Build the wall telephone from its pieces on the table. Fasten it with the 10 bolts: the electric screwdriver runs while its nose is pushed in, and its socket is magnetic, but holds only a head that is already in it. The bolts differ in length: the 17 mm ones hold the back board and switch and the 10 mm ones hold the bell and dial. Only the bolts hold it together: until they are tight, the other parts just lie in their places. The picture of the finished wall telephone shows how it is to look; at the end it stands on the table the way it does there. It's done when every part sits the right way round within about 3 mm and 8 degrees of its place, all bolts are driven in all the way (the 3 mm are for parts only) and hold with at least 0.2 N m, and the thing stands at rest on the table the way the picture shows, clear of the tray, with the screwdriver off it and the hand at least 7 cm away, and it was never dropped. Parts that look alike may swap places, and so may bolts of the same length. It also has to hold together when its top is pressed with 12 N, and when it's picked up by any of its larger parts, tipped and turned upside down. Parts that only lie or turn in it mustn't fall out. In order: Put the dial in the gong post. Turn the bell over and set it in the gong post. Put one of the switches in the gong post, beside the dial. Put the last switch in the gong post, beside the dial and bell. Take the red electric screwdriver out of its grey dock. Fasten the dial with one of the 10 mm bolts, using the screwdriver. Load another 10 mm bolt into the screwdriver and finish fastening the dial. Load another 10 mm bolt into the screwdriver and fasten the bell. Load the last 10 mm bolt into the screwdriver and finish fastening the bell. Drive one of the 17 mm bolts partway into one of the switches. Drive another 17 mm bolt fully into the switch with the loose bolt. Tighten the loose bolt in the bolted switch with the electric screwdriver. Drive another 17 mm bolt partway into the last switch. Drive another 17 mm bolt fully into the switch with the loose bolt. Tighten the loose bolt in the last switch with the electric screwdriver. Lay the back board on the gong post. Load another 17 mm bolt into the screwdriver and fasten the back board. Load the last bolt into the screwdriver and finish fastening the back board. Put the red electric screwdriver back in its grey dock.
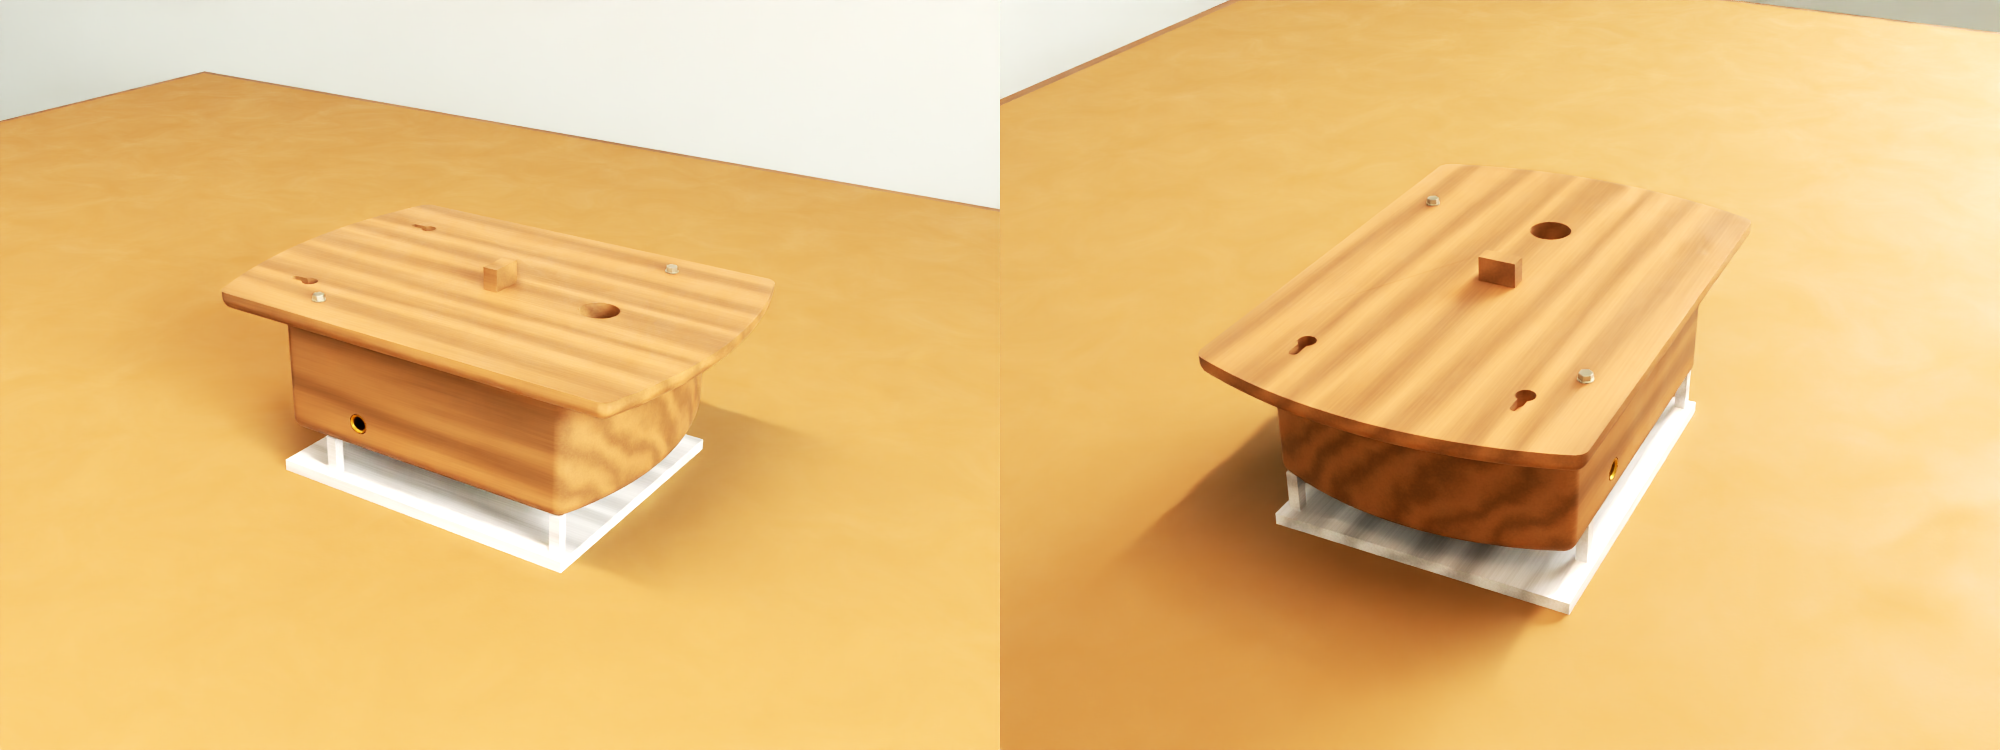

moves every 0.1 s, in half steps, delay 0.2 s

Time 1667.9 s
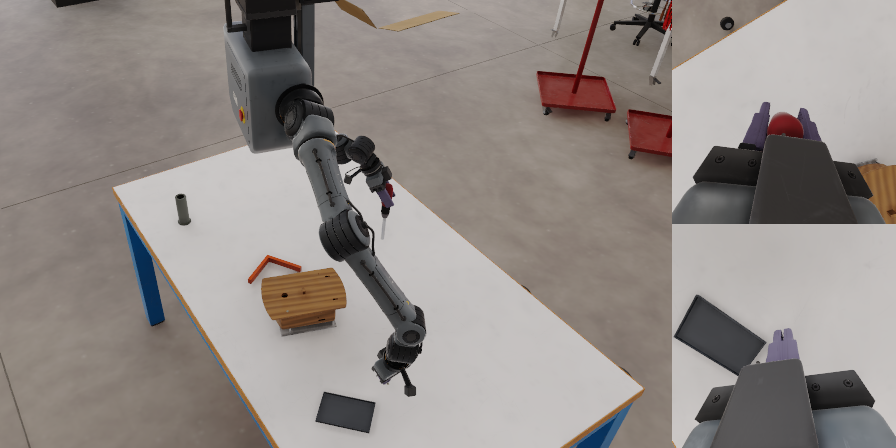C540 R547862522491596528585493552002e511735520 L555824667549587494485502401040e466792733

R579466552500526485500
R577466551498526486500
R576466549499526488500
R576468549501524487500
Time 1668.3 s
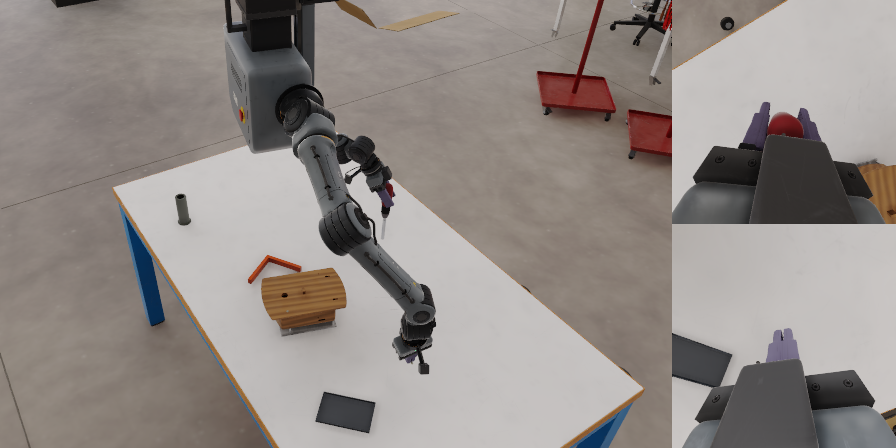C540 R564855534507596528593484534002e512729519 L555824667549587494485502401040e466792734

R577468553501526487500
R578468555499526488500
R580468554498526486500
R579468552498526486500
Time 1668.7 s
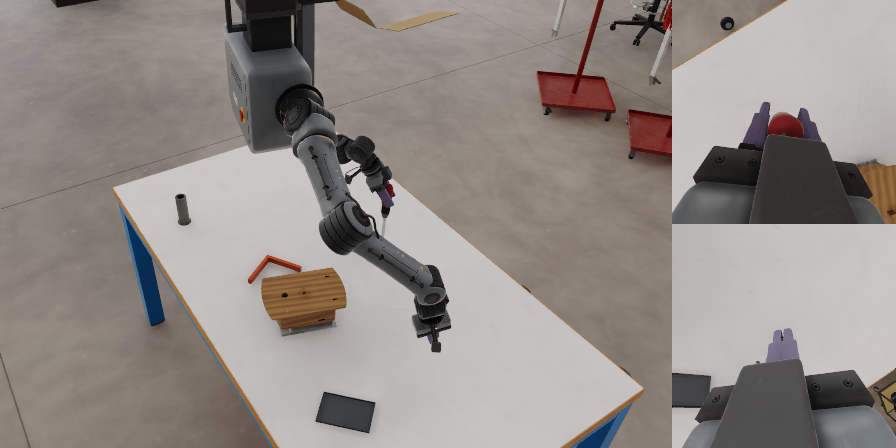C540 R582847546521595525596475515002e512730520 L555824667549587494485502401040e466792734

R577468551501524487500
R577468551501524487500
R577468551498526486500
R577466551498526486500
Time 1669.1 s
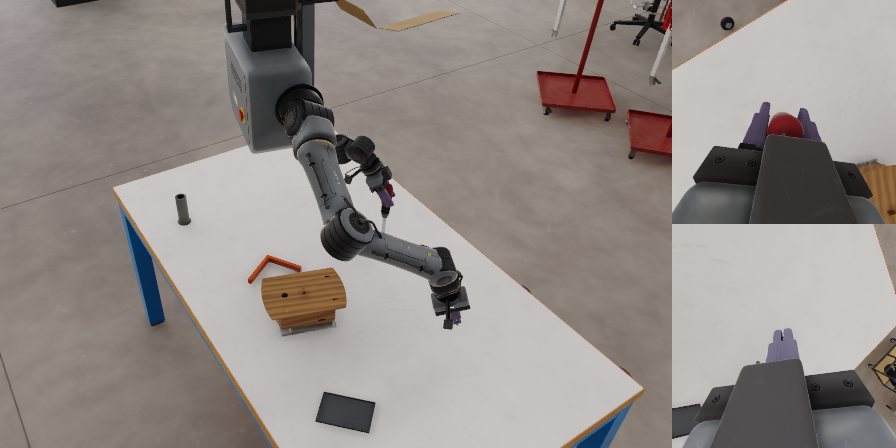C540 R599840557535592519594465496002e513738522 L555824667549587494485502401040e466792734

R579464550499526488500
R577464551499526488500
R575466551499526488500
R572468550499526488500
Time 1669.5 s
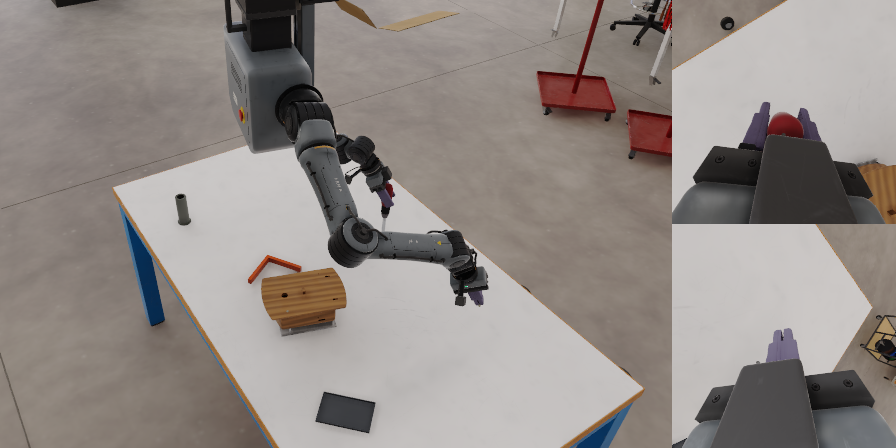C540 R617832568547588510587456478002e519749529 L555824667549587494485502401040e466792734

R576466547498526486500
R576464547498526486500
R574466547499524488500
R567470545499522488500
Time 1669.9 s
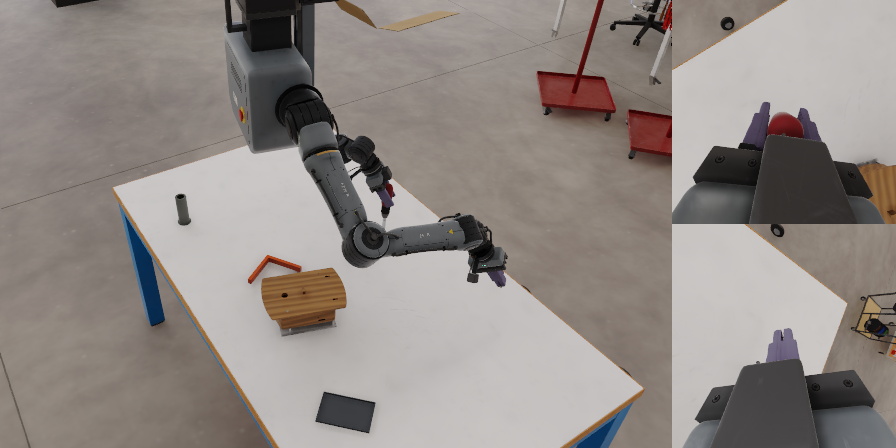C540 R633825579556583499576448462002e527759540 L555824667549587494485502401040e466792734

R557474537499520488500
R542480527500516492500
R527486518501510496500
R515490509
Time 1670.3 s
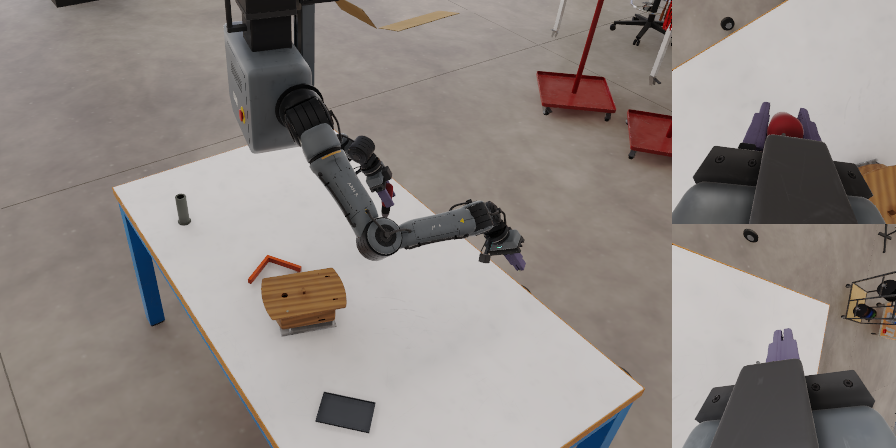C540 R646819587561578490566443451002e536764551 L555824667549587494485502401040e466792734

R504496501500502498500
hold
hold
hold
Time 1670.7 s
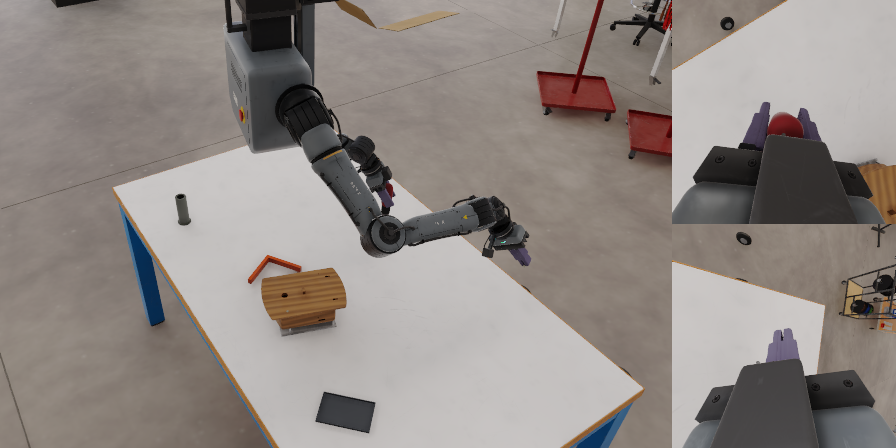C540 R648818588562578489564442450002e537764553 L555824667549587494485502401040e466792733

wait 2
R500498500 L500494500
R500488500e500488502 L500486500e500486500
R500472500e500472502 L500472500e498470500
R500460502e500458502 L500460500e498458500
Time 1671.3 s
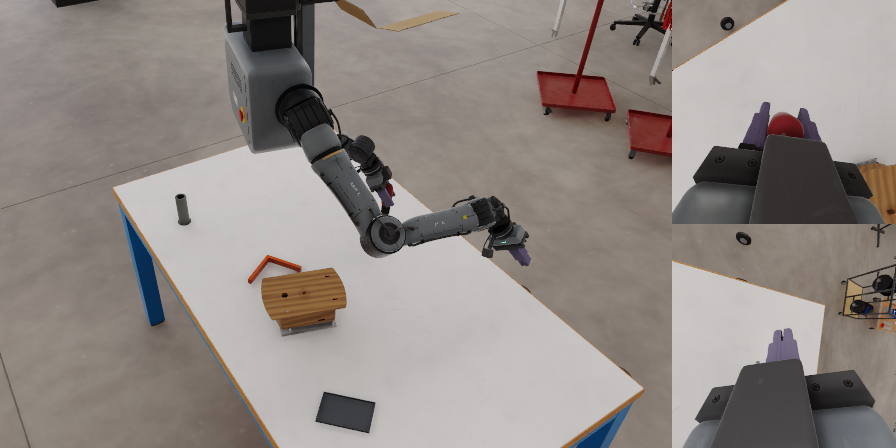C540 R648817588562578489564442450002e537763553 L555823667549587494485502401040e466791734

R500452500e500450502 L500450500e500450500
R500444500e500442502 L500442500e500442500
R500438500e499436502 L500436500e498432500
R502434501e497430505 L500434502e496424499
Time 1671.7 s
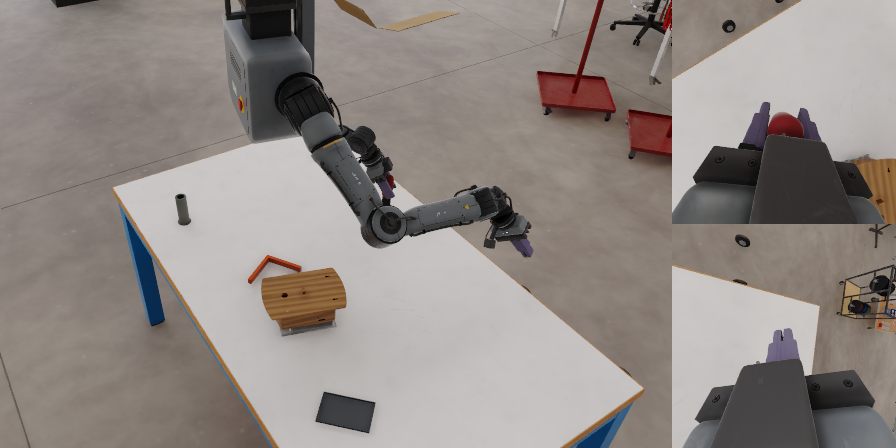C540 R648806588562578489564442450002e537753552 L555812667549587494485502401040e466781734

R502436500e494428510 L502434501e495418495
R500440498e490428511 L502438500e492414492
R500448500e487432514 L500446498e489412490
R500458500e486440516 L498456499e487416491
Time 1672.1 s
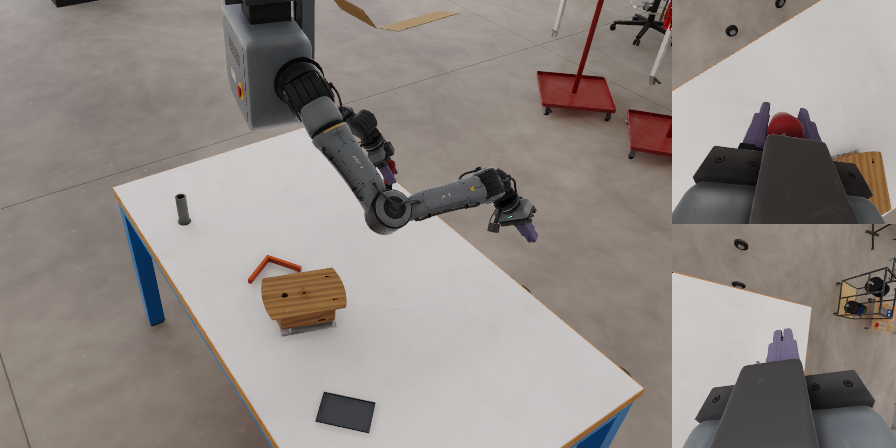C540 R648792588562578489564442450002e539740551 L555798667549587494485502401040e468771735

R500470502e484452517 L500468500e488426493
R500484502e484468517 L500482502e490442492
Re487482514 Le492460494
R500500498
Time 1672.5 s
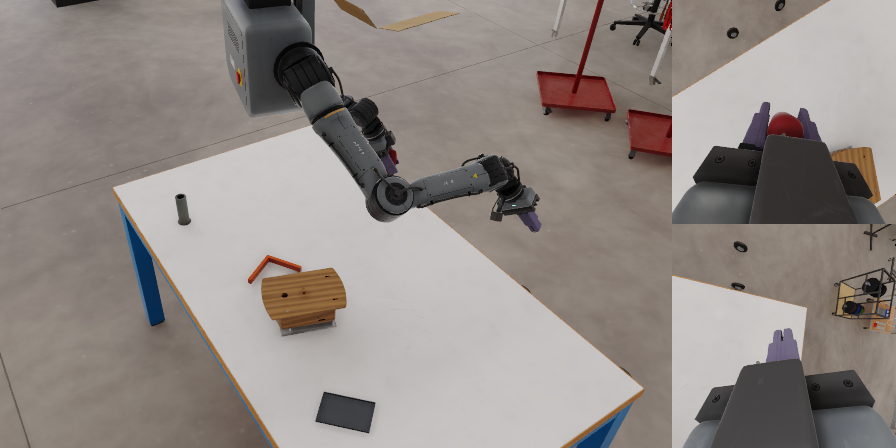C540 R648785589562578489564442450002e538732552 L555791667549587494485501401040e466761734

L500500500
hold
hold
hold
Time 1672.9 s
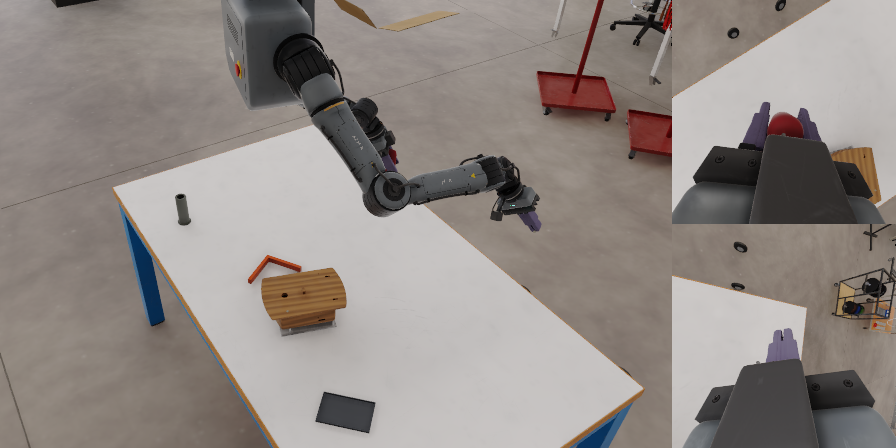C540 R648785588562578489564442450002e537731553 L555791667549587494485502401040e466759734

hold
B500500499
B498499494
B495498485
B492497475
B490495466
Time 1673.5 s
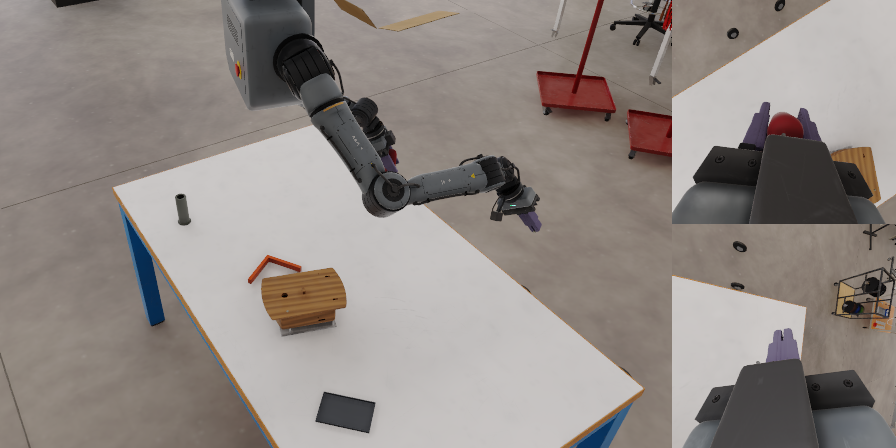C540 R647784586562578488563442449002e534731551 L555791666549587493483502401040e467759733

B487494458
B485494451
B483493444
B481492437
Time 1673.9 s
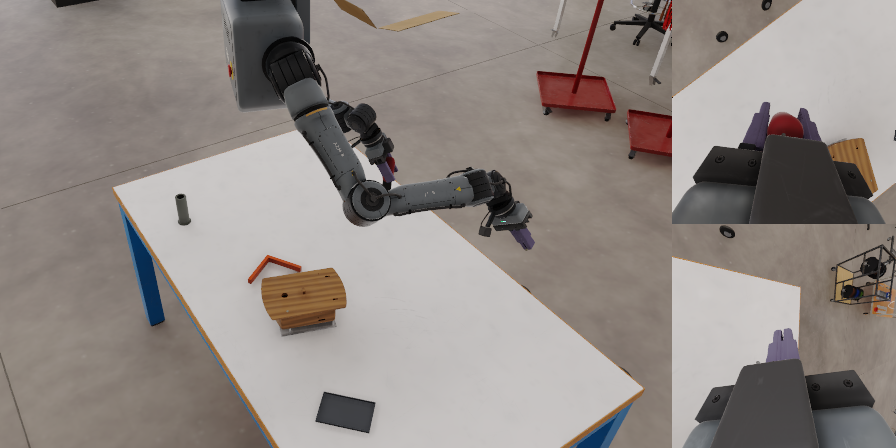C540 R634784561560578481557442442002e516731538 L551791651548587488472502404040e472759727

B479491432
B477491428
B476491424
B476491422
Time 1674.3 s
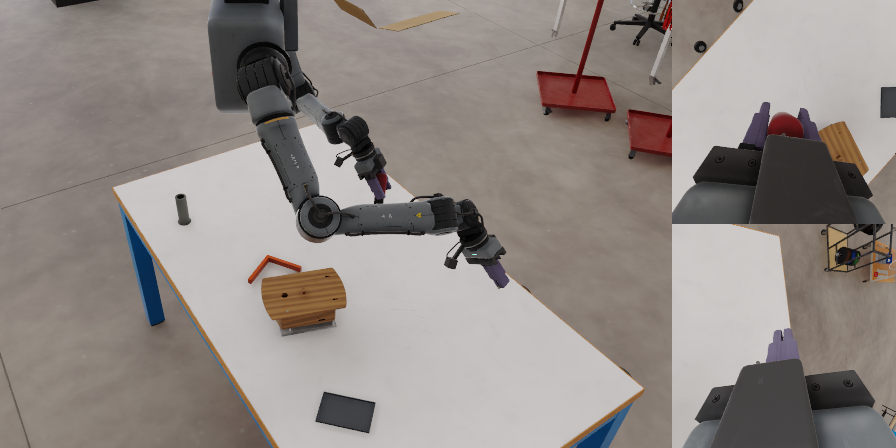C540 R604784522555578469544442432002e483731523 L541791627545587479454502411040e480759717

B476490421
B475490421
B476491422
B477491425
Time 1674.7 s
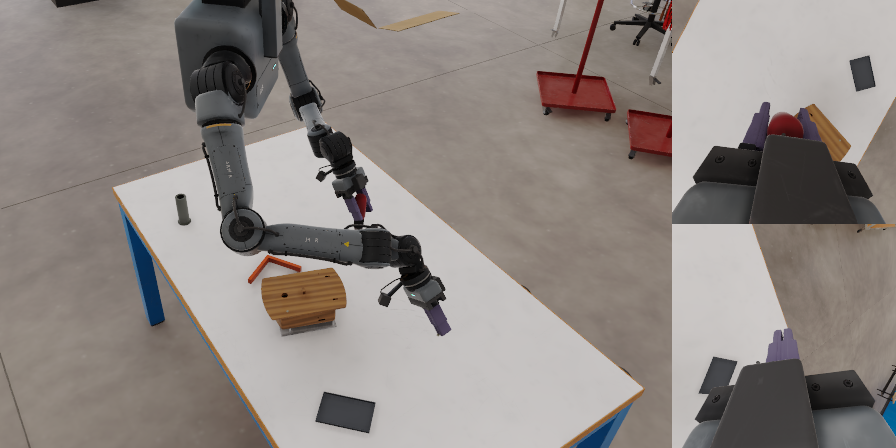C540 R559784484546578457526442423002e441731514 L523791601538587468434502425040e485759703

B478491428
B479491432
B481492438
B483493444
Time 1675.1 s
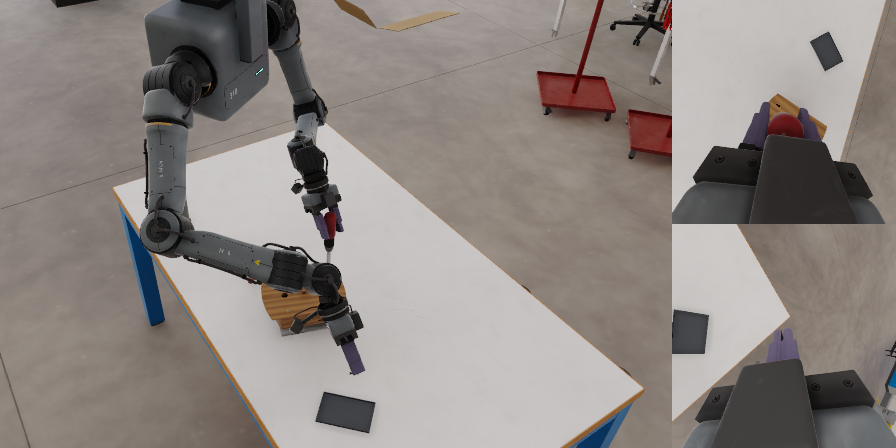C540 R508784459535578448508442419002e401731515 L500791581530587460418502442040e487759689

B485494451
B487494459
B490495467
B493497476
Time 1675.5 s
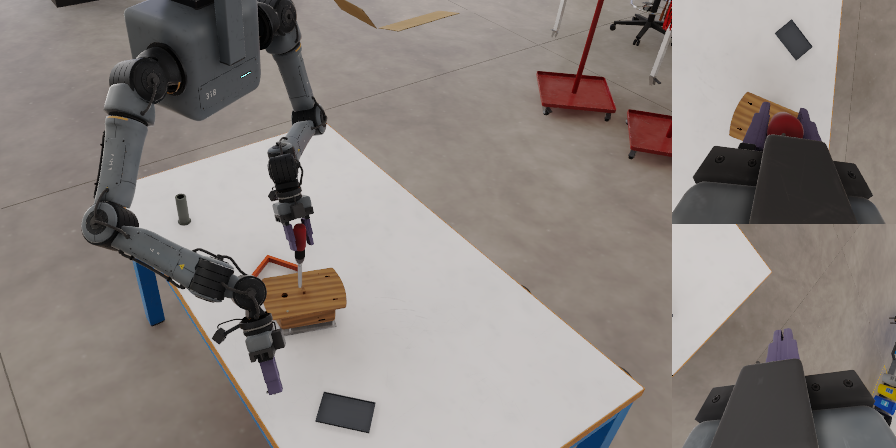C540 R469785448526578442494442419002e374731521 L481791570523587456410502457040e486759680

B496498485
hold
hold
hold
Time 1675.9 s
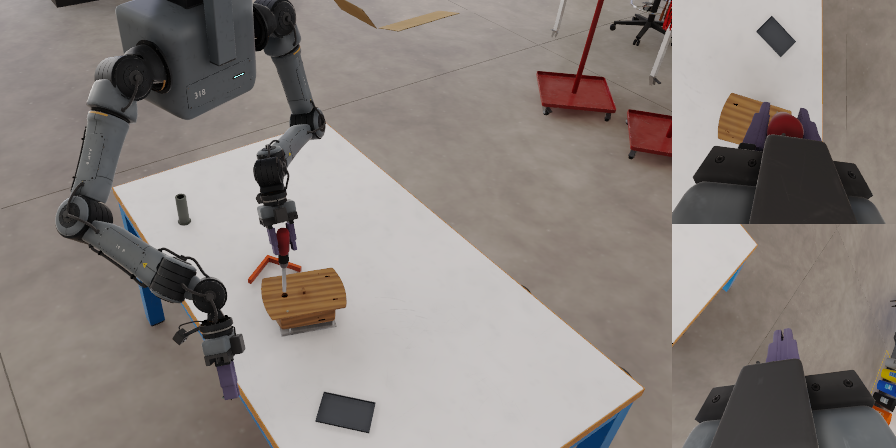C540 R453785446522578441489442419002e366731524 L474791566520587455407502463040e486759677

hold
hold
hold
hold
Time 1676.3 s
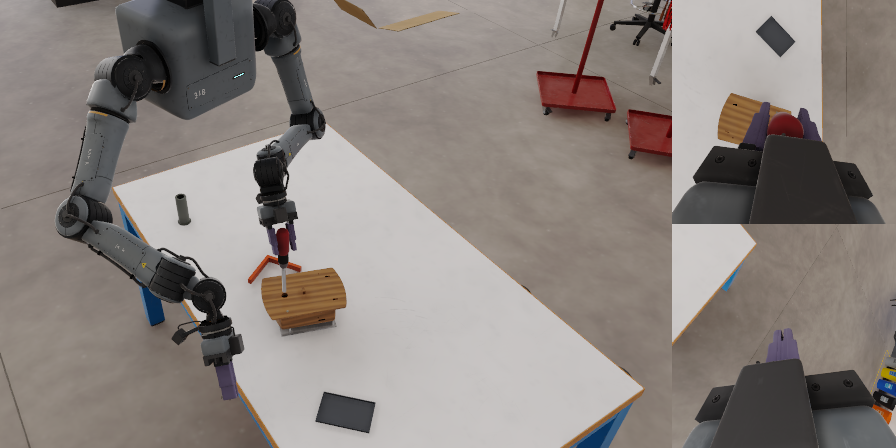C540 R454785446522578441489442420002e367731524 L474791566520587455407502463040e486759677

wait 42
R501504504500502500500
R502508513502506499500
R506518531506512500500
R508526544508518500500
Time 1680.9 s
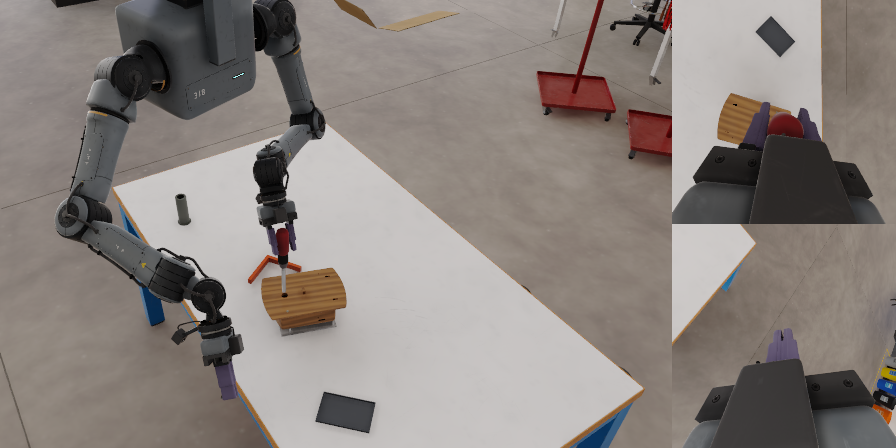C540 R454785447521578441488442419002e367732524 L474791566520587455407502463040e486759677

R512536560509524498500
R511544574511530497500
R513550583513532498500
R516550582515534498500
